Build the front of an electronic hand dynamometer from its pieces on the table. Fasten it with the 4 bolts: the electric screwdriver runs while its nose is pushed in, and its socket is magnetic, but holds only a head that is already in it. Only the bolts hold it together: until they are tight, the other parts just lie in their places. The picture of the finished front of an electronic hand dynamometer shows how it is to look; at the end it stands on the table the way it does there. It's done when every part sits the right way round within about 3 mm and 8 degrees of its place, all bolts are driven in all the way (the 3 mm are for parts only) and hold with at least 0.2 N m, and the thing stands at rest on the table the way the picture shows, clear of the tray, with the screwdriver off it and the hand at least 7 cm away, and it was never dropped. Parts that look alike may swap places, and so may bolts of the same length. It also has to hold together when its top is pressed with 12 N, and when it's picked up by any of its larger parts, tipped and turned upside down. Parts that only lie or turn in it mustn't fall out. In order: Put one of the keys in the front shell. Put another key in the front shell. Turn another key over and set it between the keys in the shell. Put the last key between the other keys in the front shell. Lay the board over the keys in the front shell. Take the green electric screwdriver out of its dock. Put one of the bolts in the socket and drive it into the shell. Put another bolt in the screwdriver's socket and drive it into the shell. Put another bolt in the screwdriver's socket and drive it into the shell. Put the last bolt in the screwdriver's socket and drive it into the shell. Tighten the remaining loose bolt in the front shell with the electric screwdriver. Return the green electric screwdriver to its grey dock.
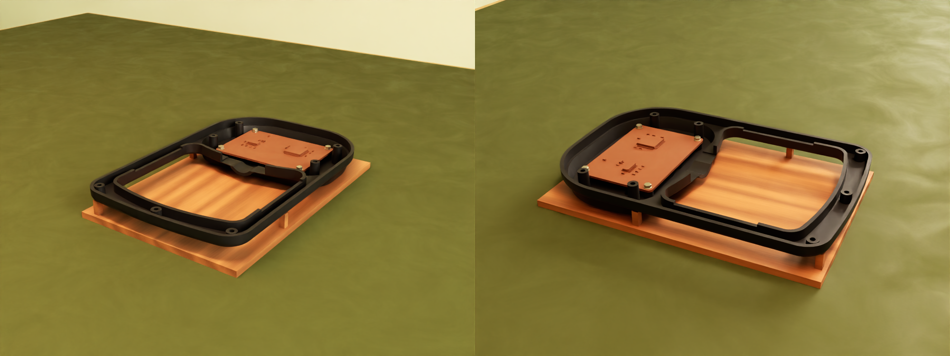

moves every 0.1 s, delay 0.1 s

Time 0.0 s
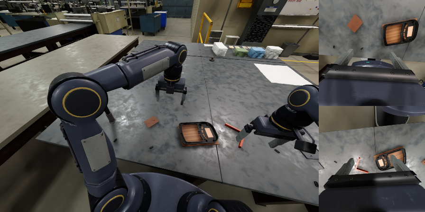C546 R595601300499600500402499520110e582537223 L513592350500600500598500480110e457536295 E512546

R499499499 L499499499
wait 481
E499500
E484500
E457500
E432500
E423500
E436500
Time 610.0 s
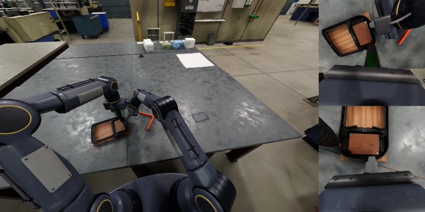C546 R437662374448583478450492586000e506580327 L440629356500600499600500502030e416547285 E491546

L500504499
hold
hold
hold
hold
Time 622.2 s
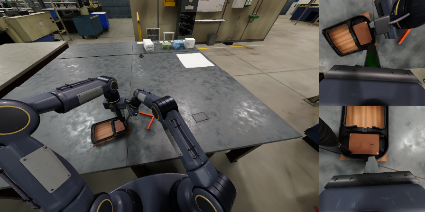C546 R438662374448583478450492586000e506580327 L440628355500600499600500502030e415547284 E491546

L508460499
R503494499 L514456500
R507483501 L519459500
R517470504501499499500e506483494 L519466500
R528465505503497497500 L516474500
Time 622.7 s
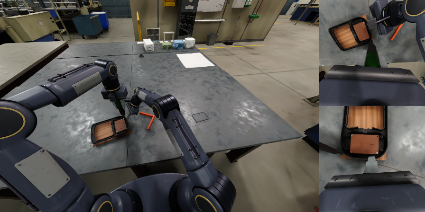C546 R440657374449583478450492586000e507578326 L446608355501600499600499502030e418544282 E491546

R537469506505495496500 L510484500
R546478507505495496500 L505493499
R552486507505495496500
R553491506505494495500
R555493505505494495500
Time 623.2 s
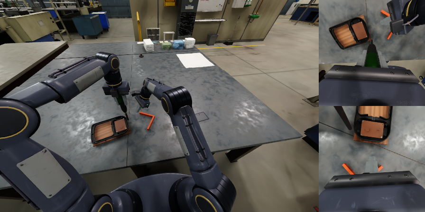C546 R463645379456588481442488581000e516565322 L449603356500600499600500502030e420544282 E491546

R553496503505494495514
R554498504505495495508
R556498505505494495500
R555498505504494494500
R555499506504494494506
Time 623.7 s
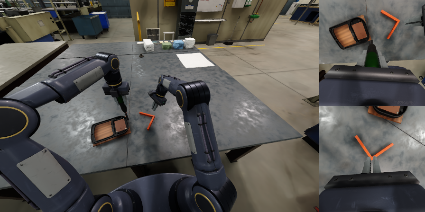C546 R492643382466593486433487573013e528557320 L449603356500600499600500502030e420544282 E491546

R553501506504494495500
R555502507505494495500e515498500
R555503506505494494500
R552504506504495494500
R553505506504494494500
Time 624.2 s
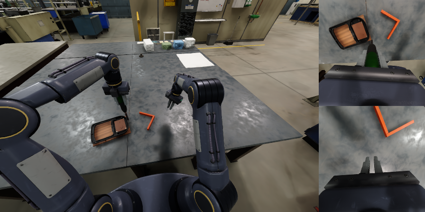C546 R522644386477597491424488564012e538554320 L449603356500600499600500502030e420544282 E491546

R553506504504494495500
R553507504503494495500
R552508504503494494500
R553510504504494494500
R553511502504494494500
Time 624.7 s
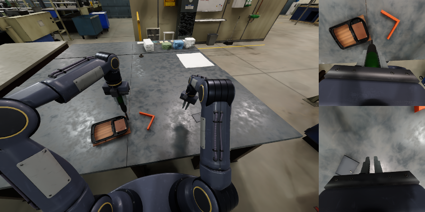C546 R550648389488599495416492554012e547555321 L449603356500600499600500502030e420544282 E491546

R553514503503494494500
R551516505503494494500
R545521506503495495500
R539527505502497496500
R526528502501498497500
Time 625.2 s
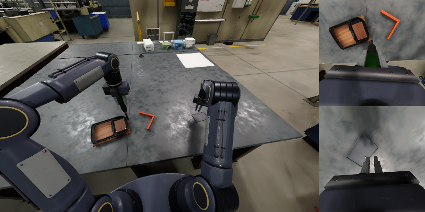C546 R577658392498600500411498545012e557560325 L449603356500600499600500502030e420544282 E491546

R512524501
R502513500
R500505499
hold
hold
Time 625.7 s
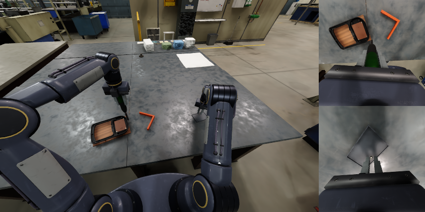C546 R582667392500600501410500544012e559566329 L449603356500600499600500502030e420544282 E491546

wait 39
R501498500
R501499500
R501501499
R500502499
R499502499
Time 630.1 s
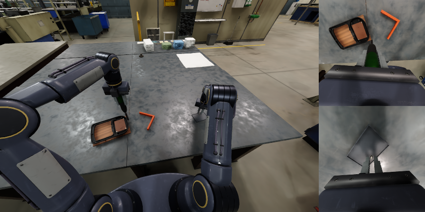C546 R583667393500600501410500544012e560566329 L449603356500600499600500502030e420544282 E491546

R499501499
hold
R500499499500500500495
hold
hold
hold
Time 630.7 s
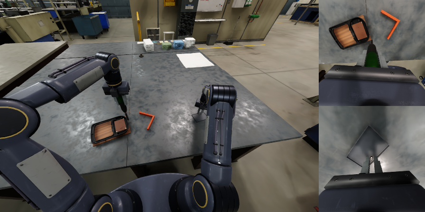C546 R583668393500600500410500544012e560567330 L449603356500600499600500502030e420544282 E491546

hold
hold
hold
R500499499
hold
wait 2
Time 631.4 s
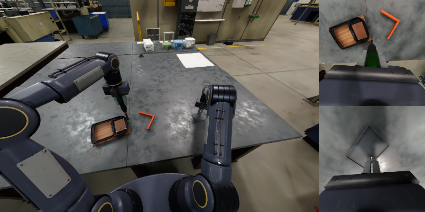C546 R583667393500600500410500544004e560567330 L449603356500600499600500502030e420544282 E491546

hold
hold
hold
R500499498
R500500496
R500500494
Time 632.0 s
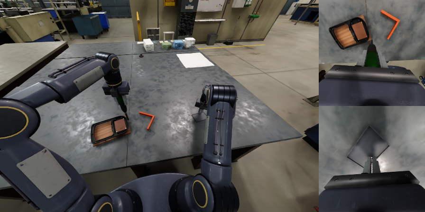C546 R583667392500600501410500544004e560567330 L449603356500600499600500502030e420544282 E491546

R501500493
R501501493
R501501493
R501501494
R501501493
